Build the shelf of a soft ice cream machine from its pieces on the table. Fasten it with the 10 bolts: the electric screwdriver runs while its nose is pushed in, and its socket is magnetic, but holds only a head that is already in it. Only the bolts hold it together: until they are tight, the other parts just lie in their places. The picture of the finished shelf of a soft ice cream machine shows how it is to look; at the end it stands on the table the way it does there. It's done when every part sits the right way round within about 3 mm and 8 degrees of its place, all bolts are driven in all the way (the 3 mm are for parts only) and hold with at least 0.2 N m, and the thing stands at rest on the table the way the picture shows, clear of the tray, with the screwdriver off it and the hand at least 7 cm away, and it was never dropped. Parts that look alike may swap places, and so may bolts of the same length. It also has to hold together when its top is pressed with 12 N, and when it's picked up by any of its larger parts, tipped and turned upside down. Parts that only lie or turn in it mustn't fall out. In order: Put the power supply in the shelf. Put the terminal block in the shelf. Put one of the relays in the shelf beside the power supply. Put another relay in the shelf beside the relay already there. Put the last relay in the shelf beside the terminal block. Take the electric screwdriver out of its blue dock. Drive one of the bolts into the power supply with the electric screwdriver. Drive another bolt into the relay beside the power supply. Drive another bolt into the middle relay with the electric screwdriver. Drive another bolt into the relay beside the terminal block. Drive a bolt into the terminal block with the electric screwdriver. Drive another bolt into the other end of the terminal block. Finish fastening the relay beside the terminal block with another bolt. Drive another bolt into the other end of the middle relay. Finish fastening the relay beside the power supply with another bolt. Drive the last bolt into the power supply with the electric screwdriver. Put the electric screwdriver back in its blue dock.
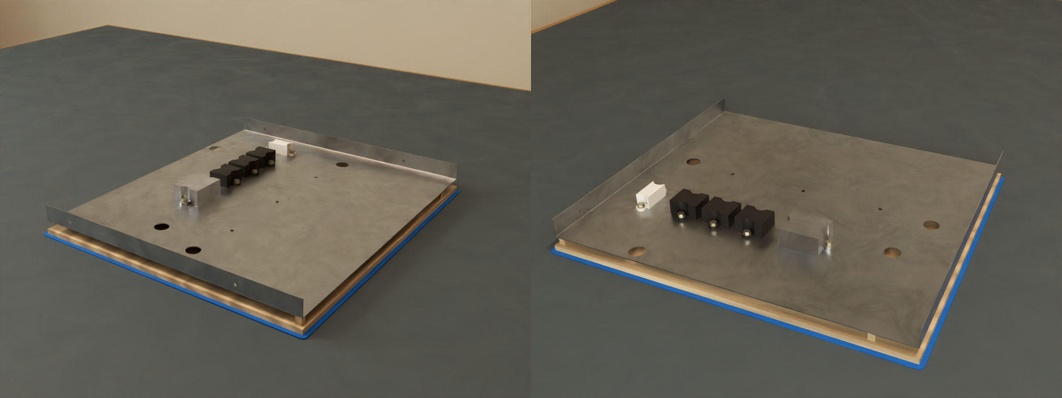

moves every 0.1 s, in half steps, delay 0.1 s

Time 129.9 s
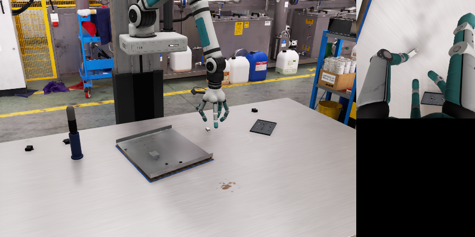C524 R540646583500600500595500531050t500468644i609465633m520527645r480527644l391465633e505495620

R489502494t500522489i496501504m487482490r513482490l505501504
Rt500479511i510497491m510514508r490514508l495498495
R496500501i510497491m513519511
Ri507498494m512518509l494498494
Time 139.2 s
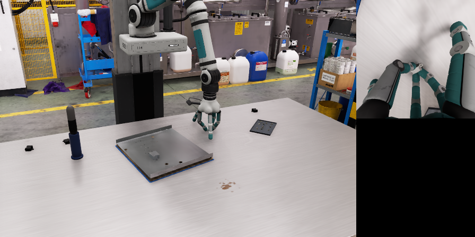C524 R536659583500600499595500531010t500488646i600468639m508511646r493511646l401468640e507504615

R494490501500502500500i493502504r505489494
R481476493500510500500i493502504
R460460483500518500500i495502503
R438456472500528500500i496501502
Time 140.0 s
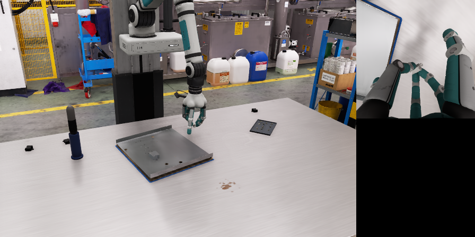C524 R516649574500600500600500499010t500488646i589471645m508511645r493511646l406470643e495494612

R402484452500544502500t500513492
R403486454500544502500r504489494
R403488456498544500500m496490495
R401490459498544500500
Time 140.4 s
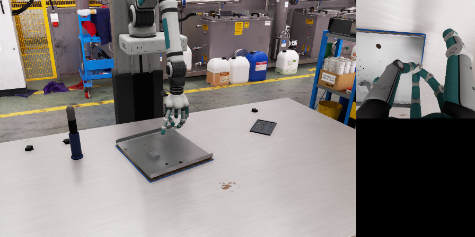C524 R493646563500600500593500463010t500488646i589471645m508511646r493511646l406470643e478492606

R401490459500544500500
R403492458500544500500
R405494458498544502500
R408502461498542502500
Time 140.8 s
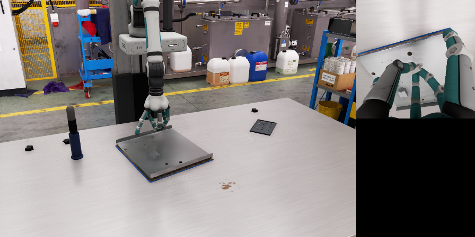C524 R472644555500600500576500435010t500488646i589471645m508511646r493511646l406470643e465492602

R412512463498540500500m497490495
R430522472500532500500
R454528484500522500500
R477524494498512502500r503488494
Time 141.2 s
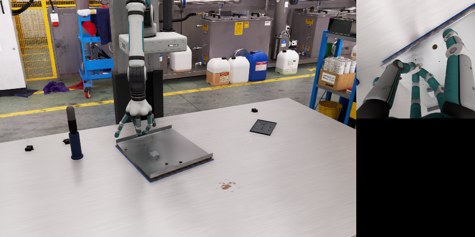C524 R458648548500600500559500419010t500488646i589471645m508511646r493511646l406470643e457496599

R492516499
R498508500
hold
hold
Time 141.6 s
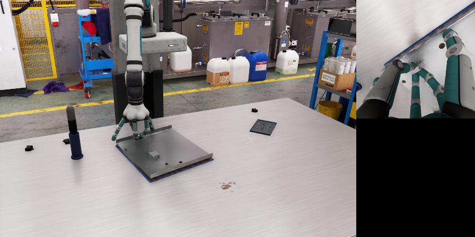C524 R456651548499600499556500417010t500487646i589471645m508511646r493510646l406470643e456499597

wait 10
Rm498490495
Rr503488494
hold
hold
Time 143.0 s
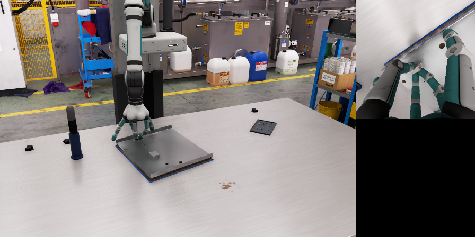C524 R456651548499600499556500417010t500487646i589471645m508511646r493510646l406470643e456499597

hold
Rr502488494
hold
hold
hold
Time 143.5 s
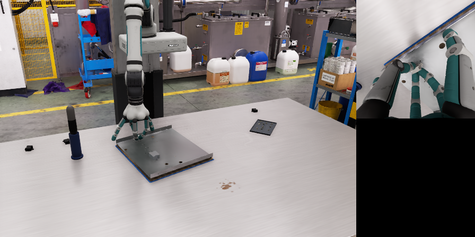C524 R456651548499600499556500417010t500487646i589471645m508511646r492510646l406470643e456499597

hold
R500500500
R498504500502500500500
R498508502
R496510503502502500500
R496510503
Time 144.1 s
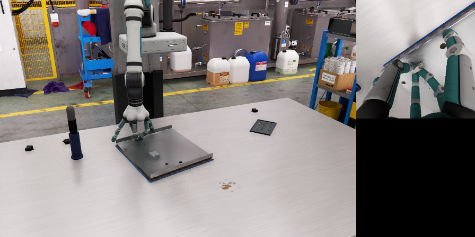C524 R456653548499600500556501417010t500487646i589471645m508511646r492510646l406470643e456500597

R496510503
R498508502
R500506500t500514491
R500504500
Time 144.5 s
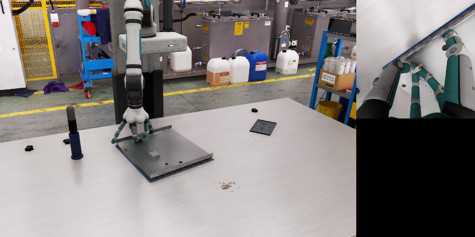C524 R456655548499600501556501417010t500487646i589471645m508511646r492510646l406470643e455502596

R500504502
hold
hold
hold
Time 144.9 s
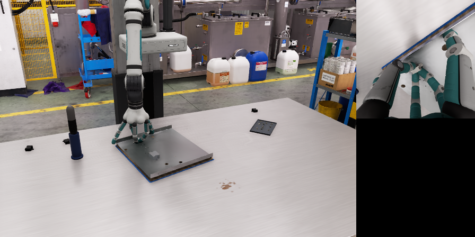C524 R456655548499600500556501417010t500487646i589471645m508510646r493510646l406470643e455503595

hold
R498502502502500500500
Rt500512493m498493496r502491495
Rt500505498m499497499r500496499
R499502504t500499500m500501500r500501500
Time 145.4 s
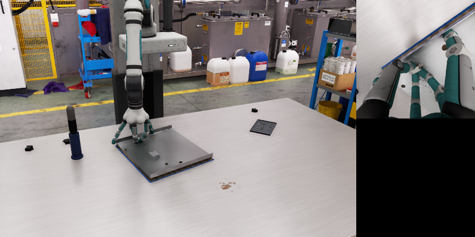C524 R456655548499600501556501417010t500487646i589471645m508511646r493510646l406470643e455503595

Rr499501500
Rm501501500
Rt500499500r499501500
Rt500497500m502502500r497502500
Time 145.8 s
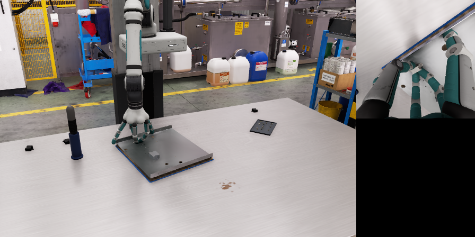C524 R456655548499600501556501417012t500486646i589471645m508512646r492511646l406470643e455503595

Rt500492500i507498497m505506500r494507500l495498497
Rt500490501i513496492m507508501r493508501l490497493
Rt500491501i513496492m507508501r493508501l490497493
Rt500493501i515495490m505507501r495506501l490497493
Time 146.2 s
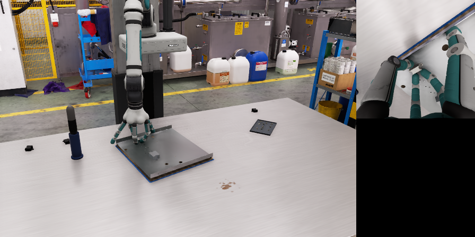C524 R456655548499600501556501417028t500478646i599469640m514518646r487518646l398467638e455503595

R499500504t500496501i516494487m502504501l489496491
R499498504t500505498i509495492m497497499r502497499l493497494
Rt500517492i502498498m491487494r510487494l499499499
R498498502t500528483i497500502m485479486r516479486l503501503
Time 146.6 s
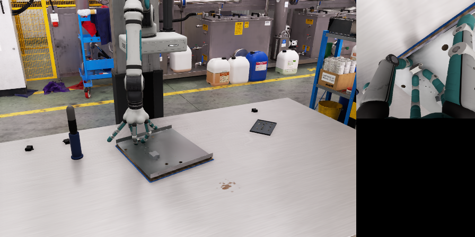C524 R456655548499600501555501417030t500478645i610465632m514519645r486519645l389464631e455503595

R498496502t500525482i495501504m485480484r515480484l506502505
R498494500t500512492i493502505m492489492r508488492l507503506
R498486500t500507496i494502505m496494496r504494496l509503507
R498478500t500503499i496501503m499497499r502497499l507502505
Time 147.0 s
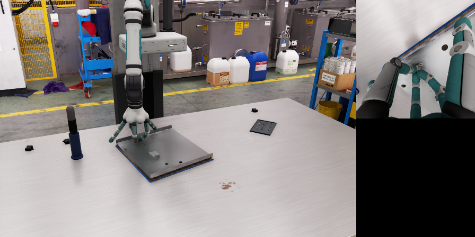C524 R456654548499600502556502417005t500491639i605466636m506509640r494509640l397467638e455502596

R497466496t500498501i499500500m502501501r498501501l502501501
R496458491t500486504i505498495m508511504r492511504l493498494
R496460489t500476506i509497492m513518505r487518505
R497470492t500478506i509497493m512517505r488517505l487496490
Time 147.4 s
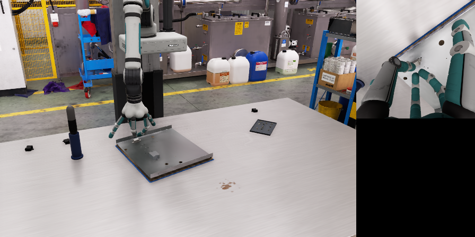C524 R455646546499600501556501417028t500477644i607465634m513518644r487518644l396466637e455497599

R497482496t500487503
Ri503499498r496505501l494498495
hold
hold
hold
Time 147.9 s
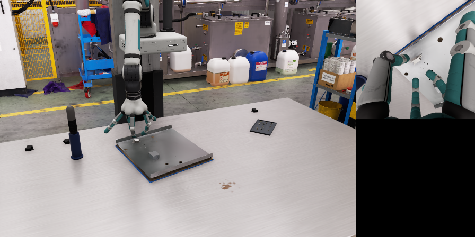C524 R455644546499600501556502417054t500464647i612464630m521528647r479528647l387463629e455495599

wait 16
Rt500502500i499500501m499499498r501499498l507502505
Rt500511502i467511514m497496489r503496489l535511515
Rt500521503i432522503m493491475r505493476l568522503
Rt500527501i426524482m495493469r503496471l570523477
Rt500524497i449517464m499499476r503496473l551516465
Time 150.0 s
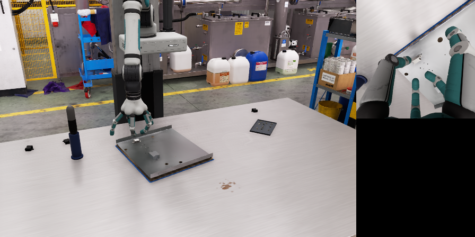C524 R455644546499600501556501417038t500475650i578475645m516522635r483523635l423475644e455495599

Rt500513497i477507472m502503489r500501485
Rm503504497r499502494
Rt500504499i497501496m501502496r498502498l503501496
hold
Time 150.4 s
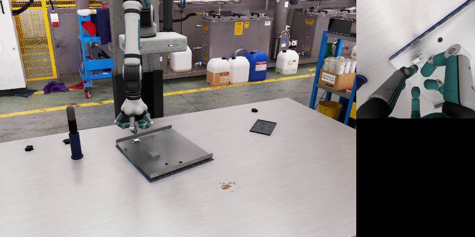C524 R455644546499600501556501417021t500497647i526491609m516522612r485521609l473491609e455495599

hold
R499492504i500500499
R498482511
R495492519498502498500
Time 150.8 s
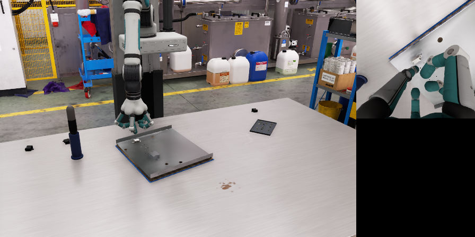C524 R455644546499600501556502417020t500500647i525492609m515522608r484522608l474491608e455495599

R493518530498504498500
R493538528498504498500
R497542515
R499534504
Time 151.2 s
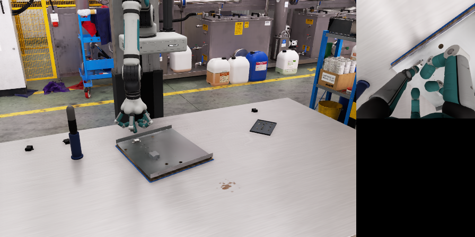C524 R454648551500600500554500416020t500500647i526492608m515522608r484522608l474491608e454496599

R500524502
R502514498
R505508493
R508504488
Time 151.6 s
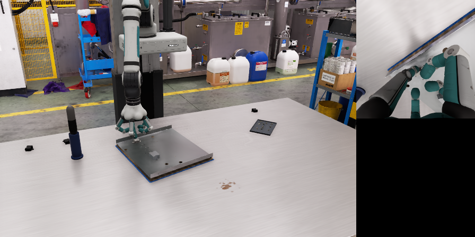C524 R454653550500600500554500416020t500500647i526492608m515522608r484522608l474491608e454500597

R513500483
R515498481
R513498481
R509488484
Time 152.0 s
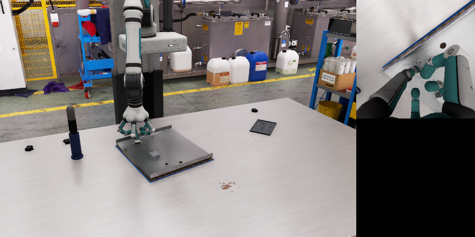C524 R457654547500600500554500416020t500500647i526492608m515522608r484522608l474491608e455501596

R507472493
R504458497500500500500
R498452500
R496456501
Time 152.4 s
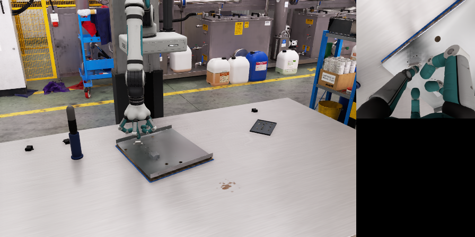C524 R458647545500600500554500416020t500500647i526492608m515522608r484522608l474491608e456497599

R498464502
R500478502
R500490502
hold
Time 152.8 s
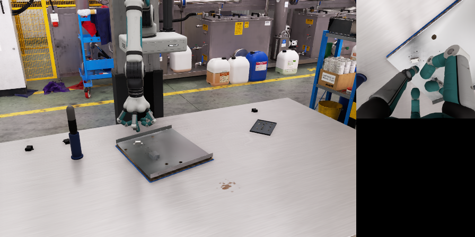C524 R458641545500600500554500416020t500500647i526492608m515522608r484522608l474491608e456493601

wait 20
Rt500499500i500500501m501500500l500500501
Rt500487505i506498513m502503511r498503511l494498513
Rt500457510i531490533m512516531r488516531l468490533
Rt500434506i565479531m527537537r473538537l435479530
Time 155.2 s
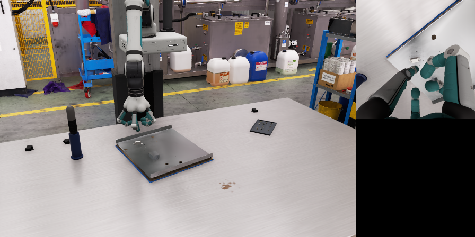C524 R458641545500600500554500416023t500497648i526491612m516522611r484522611l474491612e456493601

Rt500428495i575476509m533545525r468545525l425476509
Ri557482489m523532509r477532509l443482489
Ri528491485
Rt500491496i510496492m505507498r495507498l491497492
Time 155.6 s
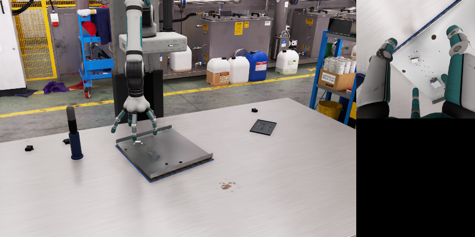C524 R458641545500600500554500416147t500419650i602467637m548566648r452566648l397466637e456493601

Rm503504499r497504499
Ri502499498l497499497
Rt500504500m499498500r501499500l497499497
R498498502500502500500t500508500m496494500r504495500
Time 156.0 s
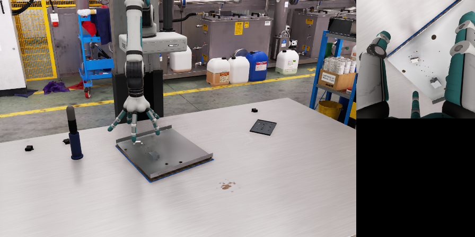C524 R458641545500600500554500416158t500410647i612463630m553573646r447573647l390464632e456493601

R498498500500504500500t500511500m494492500r506492500
R498498500500508500500t500511500m494492500r506492500
R496500499500510500500t500508500m494492500r506492500
R496500499500510500500t500506500m494491500r506492500
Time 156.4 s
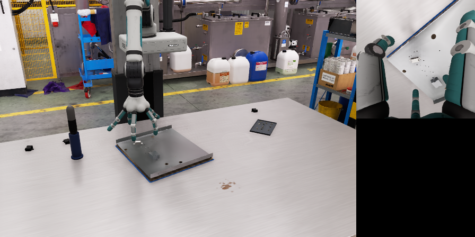C524 R458641545500600500551500414142t500422647i613463629m546564647r453565647l390464632e456493601

R496500499500512500500t500504500m493491500r506492500
R498498498500512500500t500505500m493491500r506492500
R497498496498512500500t500506500m493491500r506491500
R497498496498512500500t500507500m494491500r506491500
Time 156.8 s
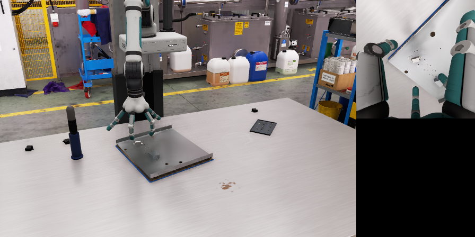C524 R457642544500600500543500410118t500430647i613463629m538552647r461554647l390464632e456494600

R497500496500512500500t500508500m493491500r506491500
R497500496500512500500t500508500m493491500r507491500
R496500499500512500500t500508500m493490500r507491500
R496500499500512500500t500508500m493490500r507491500
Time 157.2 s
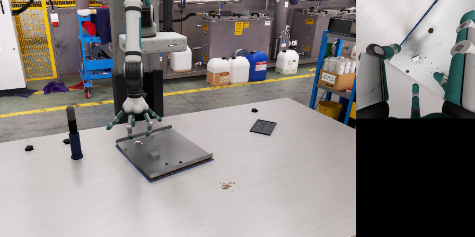C524 R457642543500600500534500406093t500440647i613463629m530541647r469543647l390464632e455495600

R496502499500512500500t500508500m493490500r507491500
R496500499500512500500t500509500m497495500r507490500
R496500499500512500500t500510500m497495500r504495500
R495500497500512500500t500511500m498497500r503495500
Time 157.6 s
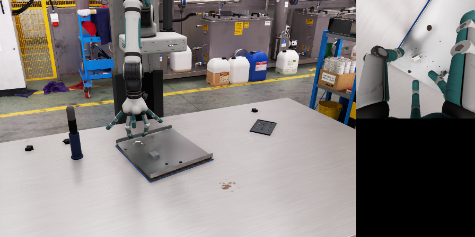C524 R456642542500600500526500403070t500451647i613463629m523532647r477532647l390464632e455495599

R495500497500512500500t500511500
R498500498498512500500t500505498m497496498r504495498
R498502498498510500500t500515494i497501502m491488494r509488494l499500499
R498500500500506500500t500523489i494502505m486481490r513482490l502501502
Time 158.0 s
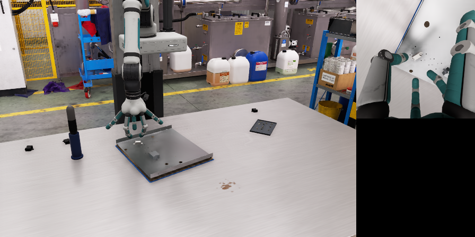C524 R455643541500600500517500401054t500462646i613463629m520528646r480527646l390464632e455496599

R498500500500504500500i494502505m489485492l505502504
Rt500491506i503499497m507510505r493510505l496499496
Rt500483509l495498495
Rl494498494
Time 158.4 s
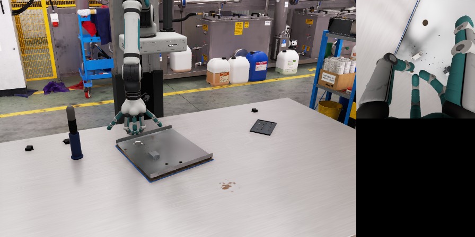C524 R455643541500600500514500401033t500474643i609464632m514519643r486519643l392465633e455496599

Rl497499497
hold
hold
hold
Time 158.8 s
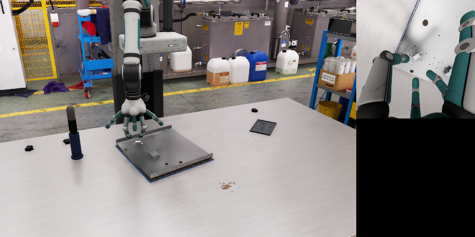C524 R455643541500600500514500401054t500464647i612463629m521528647r479528647l388464629e455496599

R498498502
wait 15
R501500504
R505506505500500498500
R508516509
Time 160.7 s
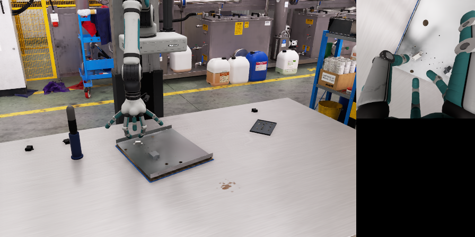C524 R455643541500600500514500401055t500464646i612463629m521529647r479529647l388464629e455496599

R510530510
R508538509
R505538505
R500530502
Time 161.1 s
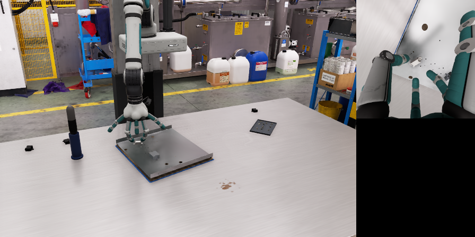C524 R457649543500600500514500401055t500464646i612463629m521529647r479529647l388464629e456500597

R501520504
R500512502
R500508502
hold
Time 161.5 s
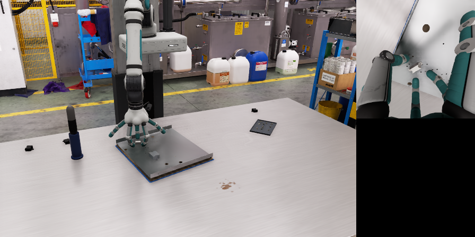C524 R457655543500600500514500401055t500464646i612463629m521529647r479529647l388464629e456504595

R498500500
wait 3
Rt500501500m499499500r500499500
Rt500504500m497496500r503496500
hold
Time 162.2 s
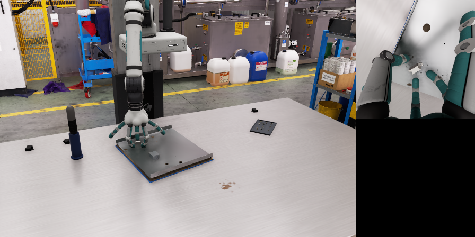C524 R457655543500600499514499401052t500466646i612463629m520528647r480527647l388464629e456504595

Rt500505500m497496500r503496500
Rt500504500m499498500r503496500
R498500502t500504500m500500499r503496500
Rt500504500r503496500
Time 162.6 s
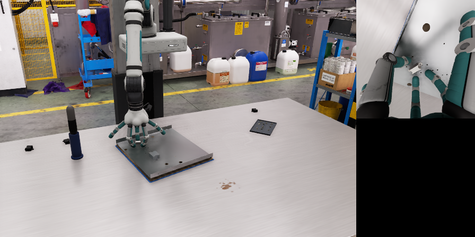C524 R457655543500600499514499401043t500471646i612463629m519526647r484522647l388464629e456504595

R498494502t500504500r503496500
Rt500504500r503496500
Rt500499500m500501500r503495500
R500504502r503495500
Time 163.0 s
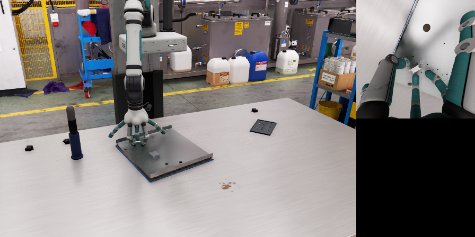C524 R457655543500600500514499401037t500475646i612463629m519526646r487519647l388464629e456504595

Rr503495500
R500504502r504495500
Rr504495500
Rm501500500r504495499
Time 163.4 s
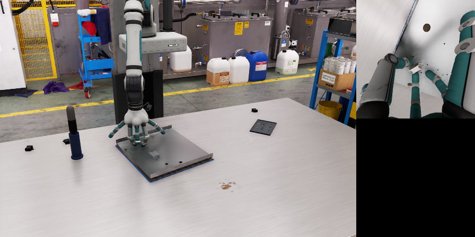C524 R457655543500600500514500401033t500474646i612463629m519527646r491512647l388464629e456504595

Rr504495499
Rr504495500
R498494502r503496500
Rr503495502
